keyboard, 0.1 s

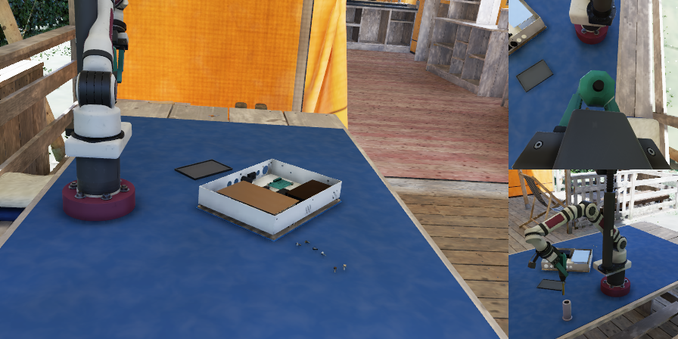R -397 312 1505, 6 85 -53, -100 3 -7, 34. Camera 557, 3 35 94, 100 -8 0

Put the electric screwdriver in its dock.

> a5 f4 x34
